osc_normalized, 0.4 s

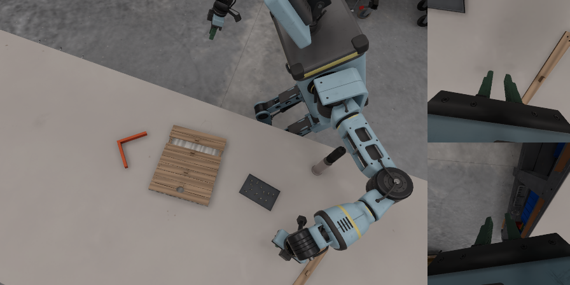R 433 -271 928, 25 -1 -97, 18 98 4, 28. L 313 695 826, 0 -1 -100, -69 72 0, 25. Base. Camera 610 707 1811, -10 -42 -90, -99 15 5

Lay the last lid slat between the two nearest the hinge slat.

[0.000, -0.002, 0.002, 0.000, 0.000, 0.000, 0.50, -0.367, 0.419, 0.002, 0.001, 0.000, -0.122, 0.54, 0.000, 0.000, 0.000]
